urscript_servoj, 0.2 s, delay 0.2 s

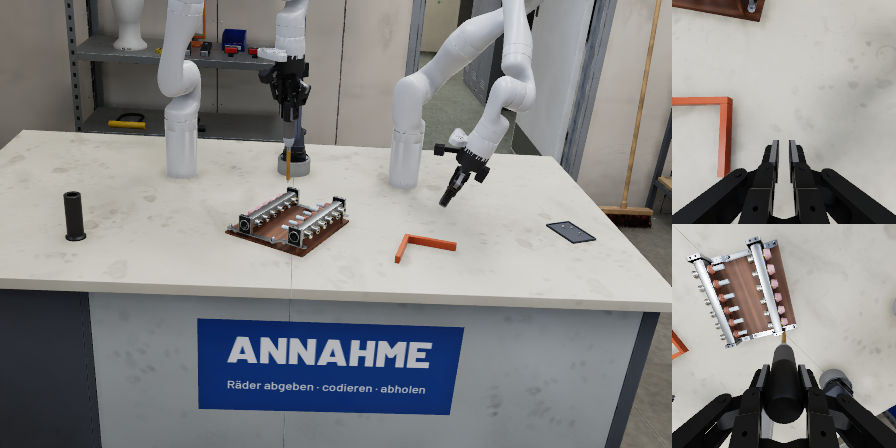R joints 56 10 1 102 0 66 -100, 269 -22 1032, 1 2 -100, -71 -71 -2, 31. L joints -56 41 -44 113 11 50 118, 382 395 858, -11 -37 -92, -95 32 -1, 11. Camera 2093 -18 1566, -90 7 -42, 4 100 7
servoj([0.9742, 0.1757, 0.0103, 1.7847, -0.0083, 1.1563, -1.7448]) # right
rq_move(161) # right
servoj([-0.9851, 0.7083, -0.7656, 1.9696, 0.1874, 0.8655, 2.0606]) # left
rq_move(222) # left

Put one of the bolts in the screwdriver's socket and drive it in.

servoj([0.9764, 0.2153, 0.0058, 1.8650, -0.0083, 1.0598, -1.7619]) # right
rq_move(253) # right
servoj([-1.0403, 0.6629, -0.7186, 1.9534, 0.3838, 0.8638, 2.2080]) # left
